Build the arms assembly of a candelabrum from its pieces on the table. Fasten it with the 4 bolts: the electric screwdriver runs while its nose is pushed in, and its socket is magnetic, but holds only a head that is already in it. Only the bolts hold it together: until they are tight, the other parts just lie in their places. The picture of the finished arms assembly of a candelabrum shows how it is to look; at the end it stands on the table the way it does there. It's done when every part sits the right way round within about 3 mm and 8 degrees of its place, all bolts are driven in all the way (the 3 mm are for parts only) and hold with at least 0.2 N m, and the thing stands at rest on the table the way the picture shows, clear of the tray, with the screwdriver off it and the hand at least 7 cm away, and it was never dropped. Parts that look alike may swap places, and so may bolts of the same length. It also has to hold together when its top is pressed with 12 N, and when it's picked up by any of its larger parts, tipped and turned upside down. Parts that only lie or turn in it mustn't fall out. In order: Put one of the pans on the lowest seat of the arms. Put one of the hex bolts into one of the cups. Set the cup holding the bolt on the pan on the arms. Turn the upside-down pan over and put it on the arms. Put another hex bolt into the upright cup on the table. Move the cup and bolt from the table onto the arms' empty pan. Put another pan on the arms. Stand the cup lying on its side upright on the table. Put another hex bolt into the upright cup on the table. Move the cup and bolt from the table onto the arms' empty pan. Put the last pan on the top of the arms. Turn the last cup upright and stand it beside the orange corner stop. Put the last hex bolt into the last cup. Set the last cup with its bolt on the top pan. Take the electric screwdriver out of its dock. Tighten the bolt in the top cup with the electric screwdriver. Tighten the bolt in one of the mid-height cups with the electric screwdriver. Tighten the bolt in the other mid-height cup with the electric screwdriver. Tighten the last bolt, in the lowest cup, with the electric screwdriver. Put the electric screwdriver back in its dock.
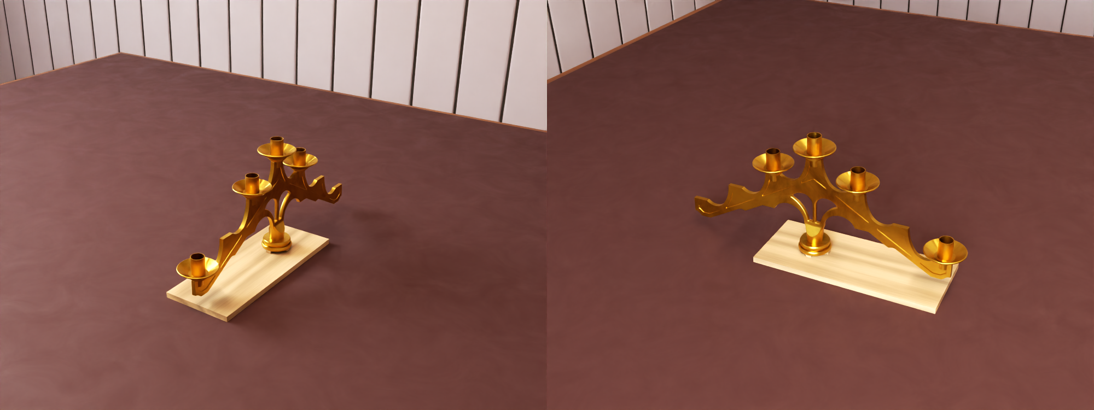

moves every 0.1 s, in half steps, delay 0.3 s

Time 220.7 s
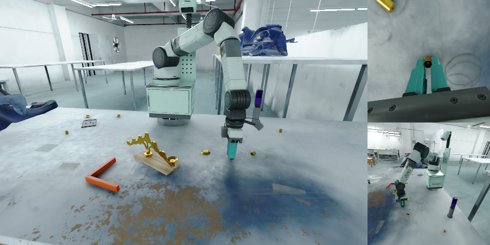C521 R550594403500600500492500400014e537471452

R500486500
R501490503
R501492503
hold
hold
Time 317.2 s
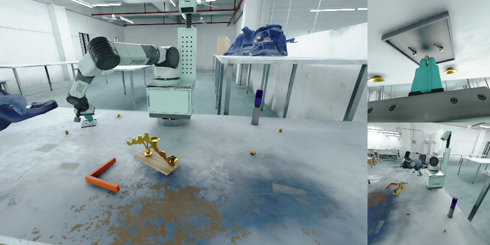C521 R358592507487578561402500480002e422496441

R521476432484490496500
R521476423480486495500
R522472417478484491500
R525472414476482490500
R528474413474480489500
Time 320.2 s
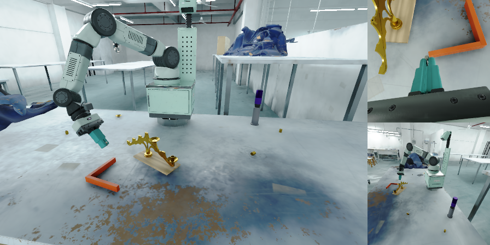C521 R427583402563574475462501408002e417472452

R503514499499500497500
R500512500
R500508500
hold
hold
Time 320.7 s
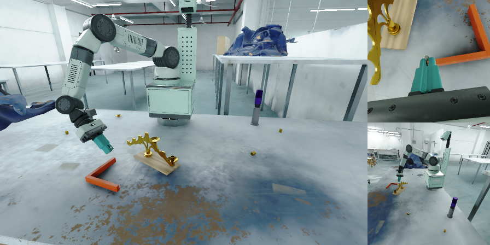C521 R430587400565572474463501407002e417476451

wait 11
R498504499
R498508499
R500512500
R500512500
R500510500
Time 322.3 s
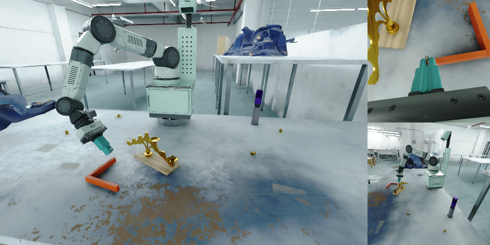C521 R430589399565572474463500407002e417477450

R500510500
R500512500
R498510499
R498508499499500502500
R500506500
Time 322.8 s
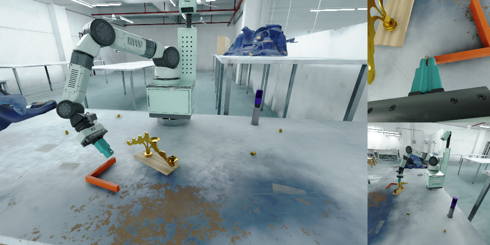C521 R430592399565572474463501407002e416480450

hold
R500502500
hold
R500502500
R500502500
R500502500
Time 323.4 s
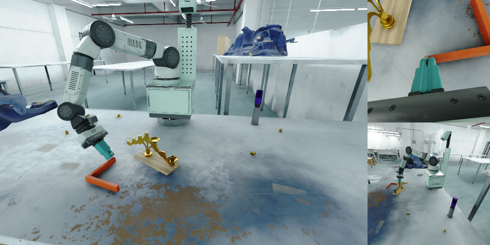C521 R430593399564572474463500407002e416481450

R500502500
R500502500
R500502500
R500502500
R500502500
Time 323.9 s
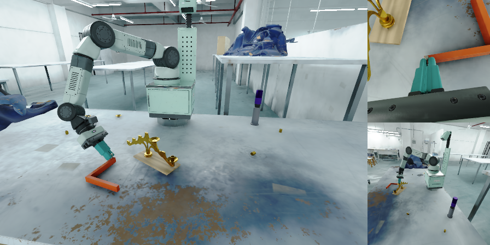C521 R430594399564572474463500407002e416482450

R500504500
hold
R500500500
hold
hold
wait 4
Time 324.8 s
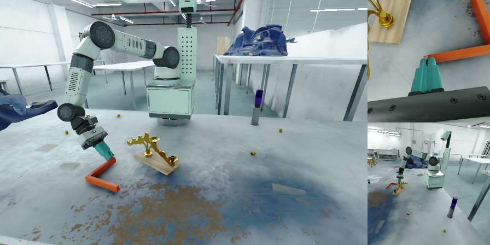C521 R430594399564572474463500407002e416482450

hold
hold
hold
hold
hold
R500500500500500500513
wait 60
R500500500501500503500
R500498500502500505500
R500496500504500509500
R497496501504500513500
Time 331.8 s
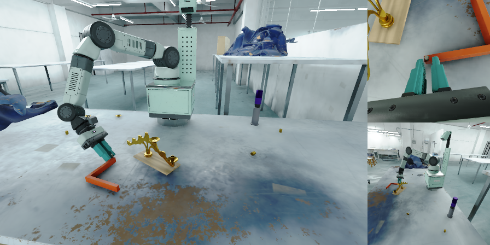C521 R430594399564572474463500407015e416482449

R500496500507500517500
R500496500508500520500
R500496500509500522500
R497494501511500528500
R497494501512500529500
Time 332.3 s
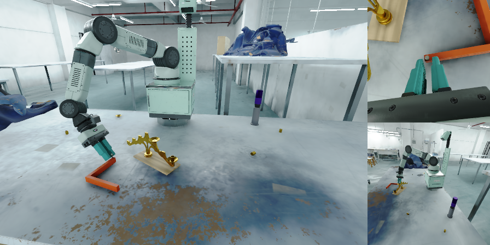C521 R430593399555580478463500407015e422475447

R497494501511500528500
R500494500511500528500
R500494500512500529500
R500494500512500526500
R499494502510500525500
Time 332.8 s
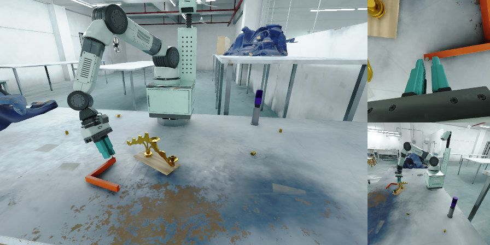C521 R429592400533593486462500407015e437466440

R500494500509500522500
R500496500508500520500
R500496500507500517500
R500496500506500514500
R500498500504500509500
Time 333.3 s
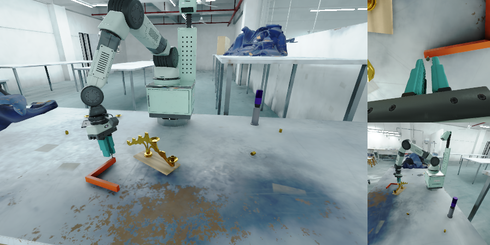C521 R429590400510599496462500407015e455463435

R500500500502500505500
hold
R500498500501500503500
hold
hold
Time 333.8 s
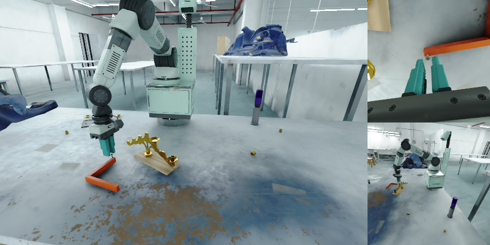C521 R429590400501600499462500407015e461463433

hold
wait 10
R500500500500500500497
R500500500500500500508
hold
R500500500500500500497
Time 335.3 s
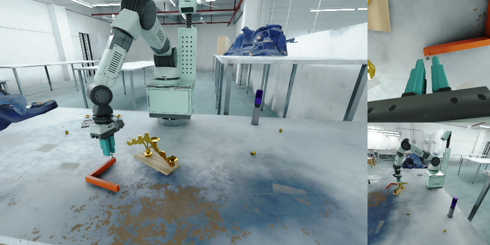C521 R429589400500600500462500407015e462463433

hold
hold
R500500500500500500497
hold
hold
hold
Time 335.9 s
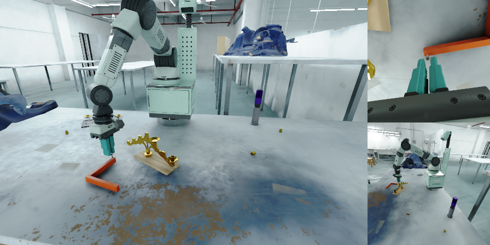C521 R429589400500600500462500407006e462463433

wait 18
R500498500
R499488502
R495480506
R481478515500502500500
R466478528500504500500
R453478539500506500500
R445478546501508498500
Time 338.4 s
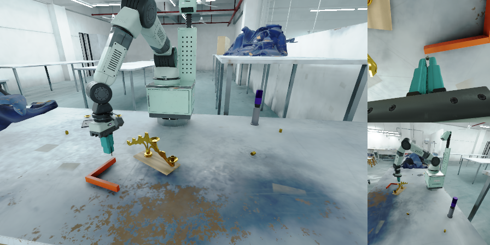C521 R428586401500600500462500407006e462460434

R438476552501510498500
R433474558500512500500
R427476562500512500500
R420478565502514501500
R424478562502516501500
